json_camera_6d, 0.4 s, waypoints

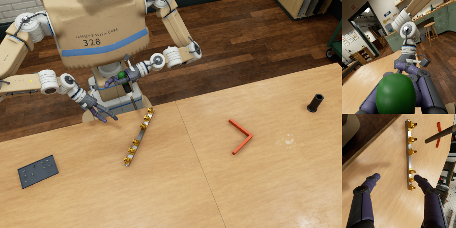R -274 18 1277, 66 59 46, 64 -13 -76, 80, tips 0 -53 151, 0 43 153. L -265 -114 1192, -87 45 -19, -39 -42 82, 0, tips 0 2 140, 0 19 71. Base. Camera 1131, 1 -59 -81
{"right": {"position": [-0.274, 0.018, 1.277], "rotation": [0.391, -0.795, 0.464, 0.638, -0.129, -0.759], "gripper": 0.080, "thumb": [0.000, -0.053, 0.151], "index": [0.000, 0.043, 0.153]}, "left": {"position": [-0.265, -0.114, 1.192], "rotation": [-0.289, -0.786, -0.547, -0.393, -0.424, 0.816], "gripper": 0.000, "thumb": [0.000, 0.002, 0.140], "index": [0.000, 0.019, 0.071]}, "base": [0.000, 0.000, 0.000]}

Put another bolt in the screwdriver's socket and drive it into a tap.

{"right": {"position": [-0.334, 0.059, 1.247], "rotation": [-0.182, -0.575, 0.798, 0.820, -0.536, -0.199], "gripper": 0.044, "thumb": [0.000, -0.031, 0.146], "index": [0.000, 0.020, 0.145]}, "left": {"position": [-0.335, -0.109, 1.249], "rotation": [-0.427, -0.903, -0.059, -0.010, -0.060, 0.998], "gripper": 0.000, "thumb": [0.000, -0.004, 0.138], "index": [-0.001, -0.011, 0.020]}, "base": [0.000, -0.001, 0.000]}
